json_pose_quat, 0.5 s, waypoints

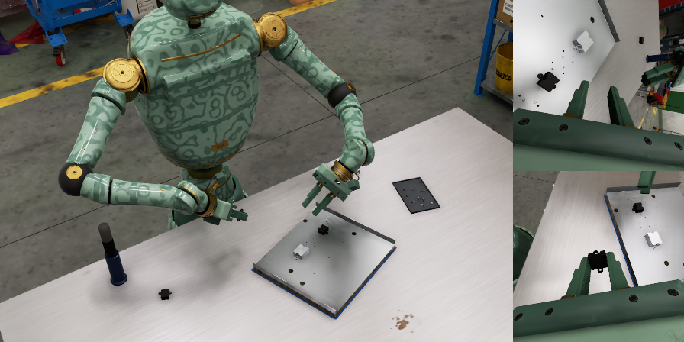R 410 -80 111, 0 72 -69, 93 26 27, 26. L 492 113 105, 0 -78 -62, -51 -54 68, 31. Base. Camera 1607 -652 1380, -68 36 -64, 51 86 -5
{"right": {"position": [0.410, -0.080, 0.111], "rotation": [0.219, -0.513, -0.763, -0.327], "gripper": 0.026}, "left": {"position": [0.492, 0.113, 0.105], "rotation": [0.419, 0.869, -0.237, 0.112], "gripper": 0.031}, "base": [0.000, 0.000, 0.000]}

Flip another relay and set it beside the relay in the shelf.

{"right": {"position": [0.436, 0.043, 0.136], "rotation": [0.456, -0.515, -0.540, -0.486], "gripper": 0.021}, "left": {"position": [0.451, 0.158, 0.133], "rotation": [0.669, 0.742, -0.035, 0.024]}}
